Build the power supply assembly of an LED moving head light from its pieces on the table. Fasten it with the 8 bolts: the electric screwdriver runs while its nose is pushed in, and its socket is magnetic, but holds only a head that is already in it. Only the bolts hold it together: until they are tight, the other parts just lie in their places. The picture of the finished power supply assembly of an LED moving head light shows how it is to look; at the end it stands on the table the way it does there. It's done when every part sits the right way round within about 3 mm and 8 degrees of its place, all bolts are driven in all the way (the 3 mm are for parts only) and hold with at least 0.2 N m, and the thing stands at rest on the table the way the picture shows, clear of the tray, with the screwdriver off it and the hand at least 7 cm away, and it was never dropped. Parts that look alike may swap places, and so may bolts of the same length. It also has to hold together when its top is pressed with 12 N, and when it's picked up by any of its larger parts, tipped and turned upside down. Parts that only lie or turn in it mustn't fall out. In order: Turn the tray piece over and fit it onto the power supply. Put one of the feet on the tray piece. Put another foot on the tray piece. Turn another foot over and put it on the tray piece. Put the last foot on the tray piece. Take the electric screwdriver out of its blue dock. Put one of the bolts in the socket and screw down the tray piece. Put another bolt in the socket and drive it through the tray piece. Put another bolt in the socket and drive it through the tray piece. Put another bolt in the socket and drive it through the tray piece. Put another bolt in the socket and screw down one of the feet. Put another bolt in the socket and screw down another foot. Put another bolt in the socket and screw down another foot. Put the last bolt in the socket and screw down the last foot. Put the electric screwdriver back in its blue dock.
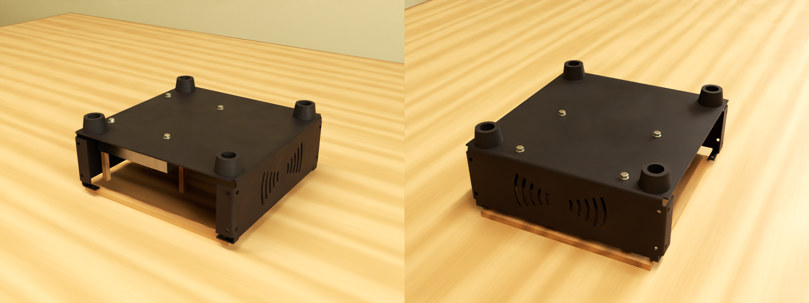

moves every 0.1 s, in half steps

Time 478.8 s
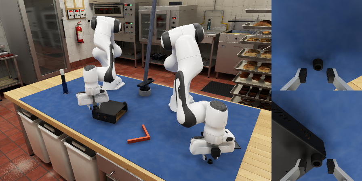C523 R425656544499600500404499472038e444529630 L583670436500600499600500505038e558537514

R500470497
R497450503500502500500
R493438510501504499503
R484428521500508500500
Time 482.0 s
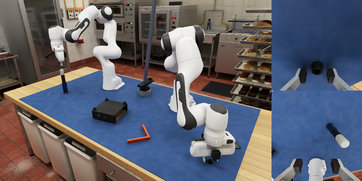C523 R345604638501600500454500589054e429518716 L584673436500600500600500505038e558540512

R465534585500528500500 L500512500
R471534577500526500500e511502506
R476534565501522501500 L500504500500500500482
R485530542501512501500
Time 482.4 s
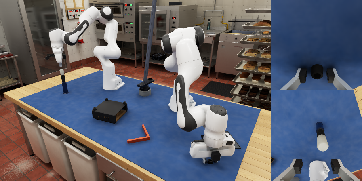C523 R339611654501600500472500596054e431518716 L584675435500600499600500505038e558541511

R492526518501506501500
R498516504 L500500500
L500500500500500500495
hold
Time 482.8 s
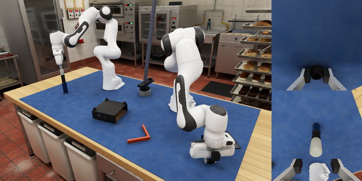C523 R338615656500600500475500597054e431517715 L584675435500600499600500505022e558541511

R500500500
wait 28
L500488500
L501470501
L493456504500502500500
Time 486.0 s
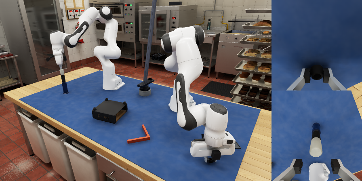C523 R338615656500600500474500597054e431517715 L584672436500600499600500505022e558539512

L481452512501508501500
L460460527501520501500
L440474544500532500500
L425488555501540499500
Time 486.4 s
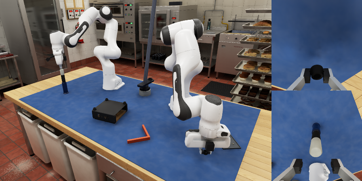C523 R338615656500600500475500597054e431517715 L576664441500600499600500492022e558531520

L424490559501542499500
L422490560500542500500
L421488562500542500500
L422488560501542501500
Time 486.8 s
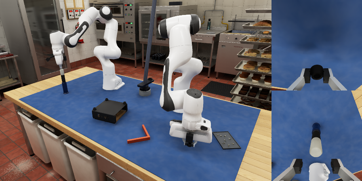C523 R338615656500600500475500597054e431517715 L560662454500600499592499461022e556525529

L421488559501542501500
L421492559501542501500
L418492562500542500500
L422492560500540500500
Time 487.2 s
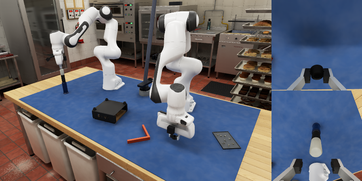C523 R338615656500600500475500597054e431517715 L543660466500600499576500435022e556521537

L424488559500540500500
L424488559503542500500
L421486559503542500500
L419488558501542501500
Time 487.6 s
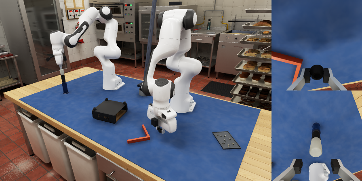C523 R338615656500600500475500597054e431517715 L526657479500600500552500415022e555518544

L421490559500542500500
L419492560500542500500
L417488557501542501500
L418488556501542501500
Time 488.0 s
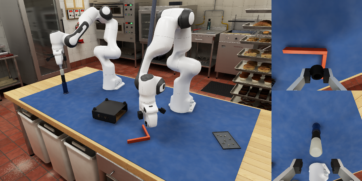C523 R338615656500600500475500597054e431517715 L509655491500600500523500403022e554517549

L421490556501542501500
L422490558500542500500
L424488556500542500500
L422488558500542500500
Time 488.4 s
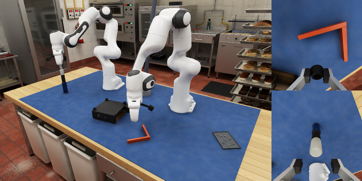C523 R338615656500600501475500597054e431517715 L492652503500600499492499400022e551517553

L422490558501542501500
L421490559501542501500
L422492560501540501500
L421490562500540500500e473508518
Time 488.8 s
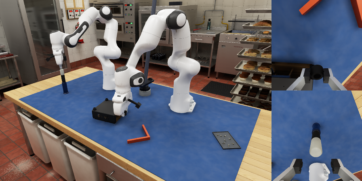C523 R338615656500600501475500597054e431517715 L475650515500600500462500408022e547518555

L422490560500540500500
L431494552499536501500
L447506540500528503500
L468520525501516501500
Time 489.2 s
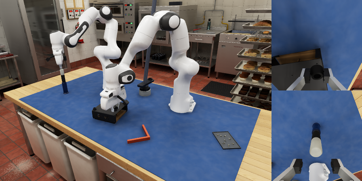C523 R338615656500600501475500597054e431517715 L461650526500600500439500421022e540520557

L486526511
L496520501500502500500
hold
hold
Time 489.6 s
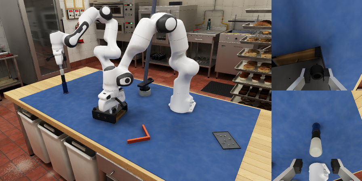C523 R338615656500600500475500597054e431517715 L459654527500600500437500423022e537522556

hold
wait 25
L500504500498500504500
L499510501496500507500
L498514504
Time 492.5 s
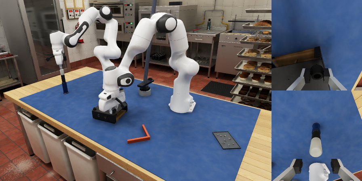C523 R338615656500600500475500597054e431517715 L459654527498600499437497423022e537522556

L498514504497500503500
L499510501
L500508500
L500506500
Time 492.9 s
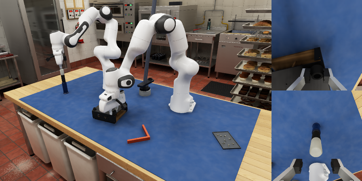C523 R338615656500600500475500597054e431517715 L459657528496600497437496423022e535523556

hold
L500502500
L499502501
hold
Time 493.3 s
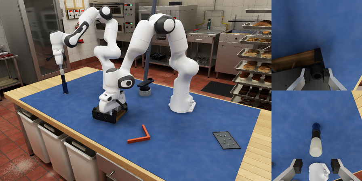C523 R338615656500600500475500597054e431517715 L459658528496600497437496423022e535524556

L500500500500500500516
hold
hold
hold
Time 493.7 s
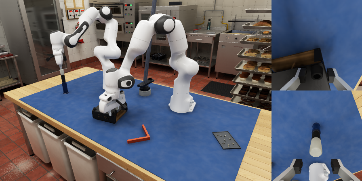C523 R338615656500600500475500597054e431517715 L459657528496600497437496423038e535524556

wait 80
L499486501
L499470501500500500497
L507456496500498500500
L522452488501496499490
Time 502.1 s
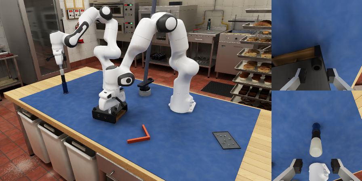C523 R338615656500600500474500597054e431517715 L459652528496600497437496422038e539521557

L547466474501492499500
L570488461500490500483
L589508451501486499500
L592510451503486500488
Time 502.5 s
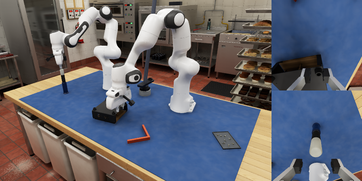C523 R338615656500600500475500597054e431517715 L472648521497600498443496418021e548517558

L590508450501486499500
L586506448500486500496
L586506448501486499500
L586506448501486499500
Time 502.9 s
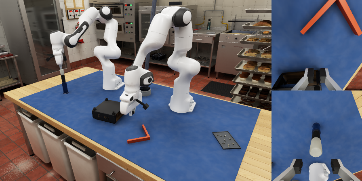C523 R338615656500600500475500597054e431517715 L491650510496600498451497413011e555515557

L587508450500486497500
L587508450500488497500
L587508450501488499500
L586506448500488500503
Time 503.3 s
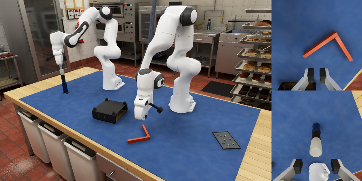C523 R338615656500600500475500597054e431517715 L510651499497600499460498409011e560514555

L587506450499488499500
L589506451500488497500
L587506450501488499495
L587506450500488500500
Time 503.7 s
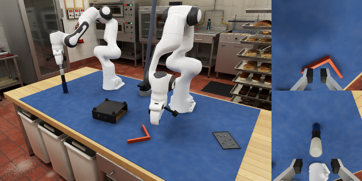C523 R338615656500600500475500597054e431517715 L529653489498600499467498405014e564513552

L589508454499488499500
L590508458499488499500
L593508464501488499500
L596506467501488499500
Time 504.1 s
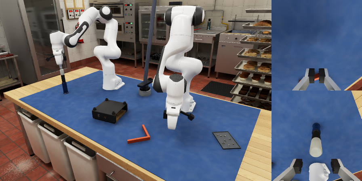C523 R338615656500600500475500597054e431517715 L548654480498600499475499403008e567514548

L595506470500486497500
L598506473499486499500
L600508480499486499500
L601510487500488497500
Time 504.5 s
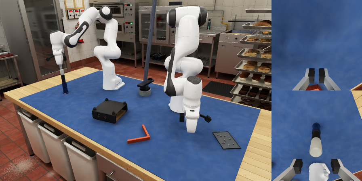C523 R338615656500600500475500597054e431517715 L569655475498600499485499401008e571515545

L601510492501488499500
L600510498500486500500
L599510502499486499500
L599510505500486497500
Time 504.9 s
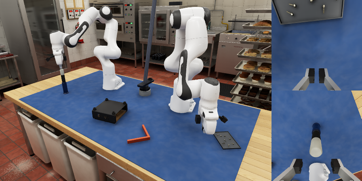C523 R338615656500600500475500597054e431517715 L590657475499600499494499400008e574516541

L592508506501488499500
L583506509501490499500e510508482
L564502506499492499500
L544502505500494497500
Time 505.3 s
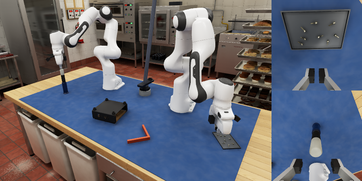C523 R338615656500600500475500597054e431517715 L607659476499600500501500400008e577518538

L524502502
L508502500500498500500
hold
hold
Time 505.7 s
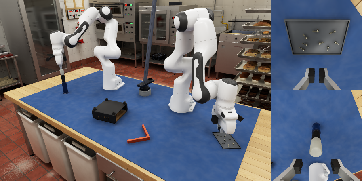C523 R338615656500600500475500597054e431517715 L611659477499600500503500400008e578518537

hold
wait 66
L500500500500498500500
L501500501500490500500
L503500503500480500500
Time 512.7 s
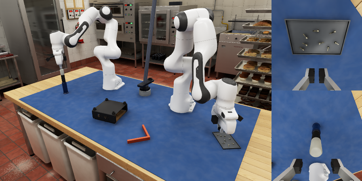C523 R338615656500600500475500597054e431517715 L611659477499600500506500400008e578518537

L506502503500468500500
L507504504500458500500
L507504504501450499500
L508504506501446499500
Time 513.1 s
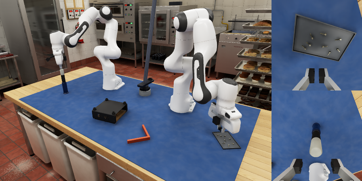C523 R338615656500600500475500597054e431517715 L612659478500600500535500406008e577518536

L508504506500444500500
L508504506500444500500
L507504507500444500500
L507504507500446500500
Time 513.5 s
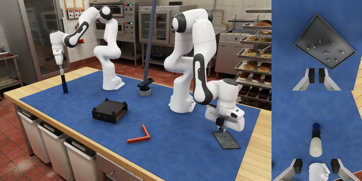C523 R338615656500600500475500597054e431517715 L613660479500600500571500429008e576519535

L510504507500446500500
L508504506500446500500
L508504506500444500500
R500502500 L508504506500444500500e485506490
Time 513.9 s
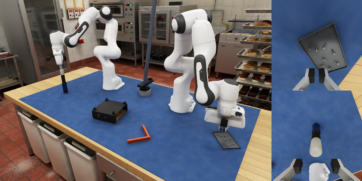C523 R338615656500600500475500597054e431517715 L615661480500600499593500464008e574520534

R499516499 L508504506500446500500
R499532499 L508504506501446499500
R500548500 L508504506501444499500
R500552500 L507506504500444500500
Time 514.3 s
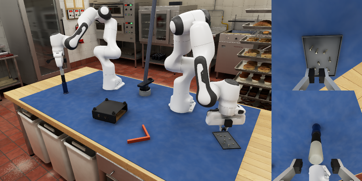C523 R337621656500600500475500597054e428516711 L617662481500600500600500505008e571521532

R501548499e474494475 L510506507500444500500
R499536499499500501460 L508506506500446500500
R499520499499500501460 L508504506500446500500
R500506500500500500460 L510504507500444500500
